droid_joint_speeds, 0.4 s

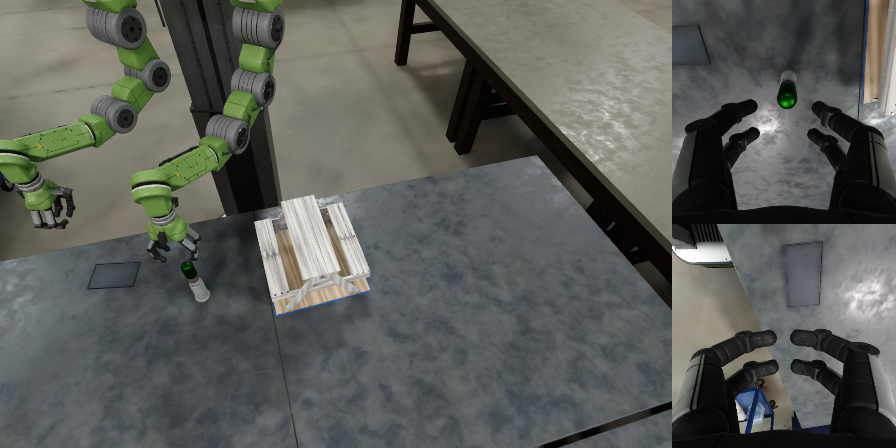R joints 28 -12 73 49 125 141 97, 462 -400 988, 0 0 -100, 100 0 0, 13, tips 18 -14 131, 18 14 130, -18 15 131, -18 -14 131. L joints -22 28 32 51 54 -137 -15, 593 -20 1006, 3 -5 -100, 0 100 -5, 60, tips 18 38 147, 18 -37 147, -18 -38 147, -18 38 147. Torso joints 801. Base. Camera 1208 404 1909, -62 1 -78, 0 100 0

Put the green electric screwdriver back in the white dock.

done
